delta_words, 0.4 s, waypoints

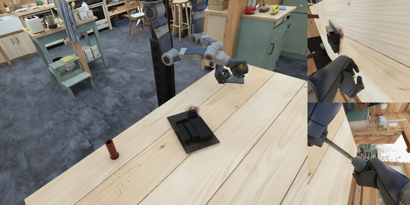R 443 603 893, 34 66 -67, 93 -11 36, 0, tips 36 65 102, 20 35 71, 5 34 70, -9 31 65, -22 30 62. L 415 707 1041, 69 59 -42, 71 -44 55, 4, tips 18 -33 106, 18 -61 108, 6 -43 74, -10 -40 66, -21 -39 59. Base. Camera 1562, -7 62 78, 99 12 0

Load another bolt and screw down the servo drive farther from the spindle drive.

R left 10 up 25 near 20 tipaway 0t498504498i501508484m500509487r499512490l501510488 L right 5 away 20 tipaway 3 cw 3 tipleft 2 close 1t500500500i499500500m500500500r500500500l501500500 B500500500
